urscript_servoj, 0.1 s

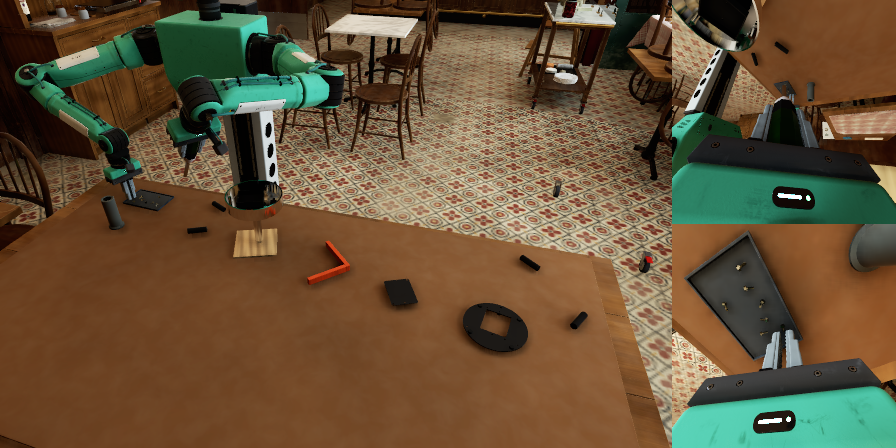R joints 74 49 -109 122 -117 70 -172, 422 -205 28, 1 0 -100, 94 -33 1, 7. L joints 94 43 -83 73 128 -101 92, 632 241 371, -35 -50 -79, 82 -58 0, 33. Torso joints 651. Base. Camera 1480 878 864, -78 -24 -59, -29 96 0
servoj([1.2992, 0.8607, -1.9009, 2.1308, -2.0367, 1.2242, -2.9954]) # right
rq_move(239) # right
servoj([1.6375, 0.7541, -1.4460, 1.2723, 2.2389, -1.7628, 1.6048]) # left
rq_move(180) # left
set_torso([0.651])
set_base([0.000, 0.000, 0.0000])

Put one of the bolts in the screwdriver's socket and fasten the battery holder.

servoj([1.2978, 0.8493, -1.9278, 2.1101, -2.0440, 1.1981, -3.0047]) # right
rq_move(235) # right
servoj([1.6390, 0.7543, -1.4450, 1.2721, 2.2410, -1.7643, 1.6061]) # left
rq_move(255) # left
set_base([0.000, 0.000, -0.0001])
